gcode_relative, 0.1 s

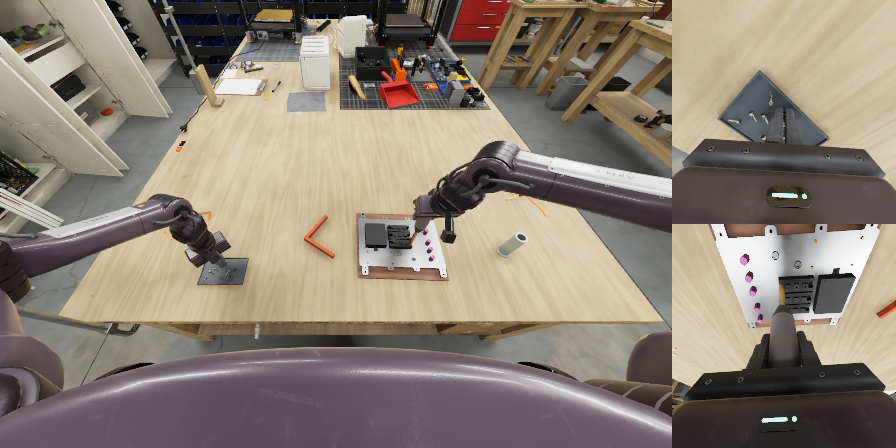R 526 -261 186, 38 0 -93, 0 100 0, 36. L 458 389 15, 0 0 -100, 65 -76 0, 3. Base. Head 0 55. Camera 128 0 719, 57 0 -82, 0 -100 0

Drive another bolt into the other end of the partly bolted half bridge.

T1 G91 G1 X1.7 Y-0.8 Z0.2 A0.0 B0.0 C0.0 S0.0
T2 G91 G1 X0.0 Y0.0 Z0.0 A0.0 B0.0 C0.0 S0.0
